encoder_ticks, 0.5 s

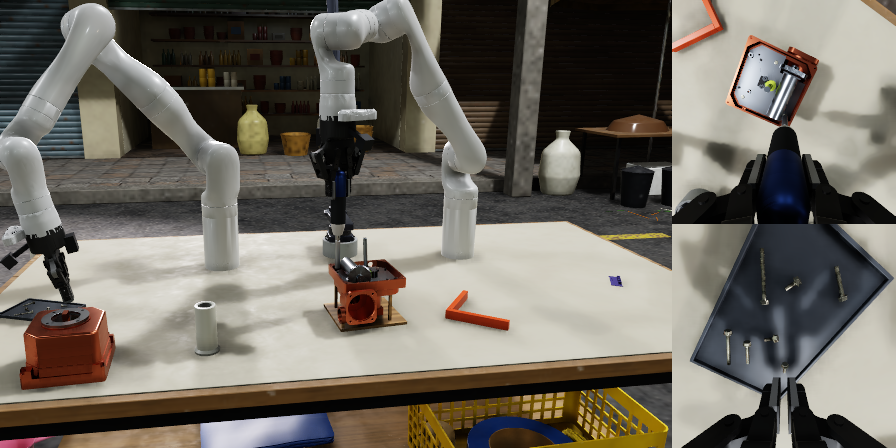R joints -63 43 -9 102 3 46 -25, 303 -659 41, -4 19 -98, -98 -20 0, 6. L joints 74 35 44 72 -23 82 -63, 394 -70 276, 1 1 -100, 51 -86 -1, 32. Camera 1592 -265 513, -96 15 -25, 16 99 0
1334,2532,1946,3208,2077,2577,1767,6,2894,2441,2548,2870,1792,2982,1327,32

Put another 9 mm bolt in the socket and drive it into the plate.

1339,2545,1952,3207,2064,2561,1748,8,2894,2440,2548,2869,1792,2984,1327,0
